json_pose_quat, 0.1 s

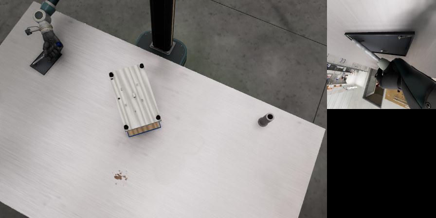R 537 -314 89, 75 54 38, 9 48 -87, 0, tips 35 64 102, 20 38 67, 6 37 67, -9 33 62, -22 32 59. Base. Camera 885 477 1310, -28 -13 -95, -44 90 1
{"arm": {"position": [0.537, -0.314, 0.089], "rotation": [0.793, -0.445, 0.335, -0.246], "gripper": 0.000, "thumb": [0.035, 0.064, 0.102], "index": [0.020, 0.038, 0.067], "middle": [0.006, 0.037, 0.067], "ring": [-0.009, 0.033, 0.062], "little": [-0.022, 0.032, 0.059]}, "base": [0.000, 0.000, 0.000]}

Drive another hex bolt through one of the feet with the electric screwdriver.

{"arm": {"position": [0.537, -0.314, 0.094], "rotation": [0.794, -0.447, 0.332, -0.245], "thumb": [0.035, 0.065, 0.101], "index": [0.020, 0.044, 0.058], "middle": [0.005, 0.044, 0.060], "ring": [-0.010, 0.041, 0.055], "little": [-0.023, 0.042, 0.048]}}
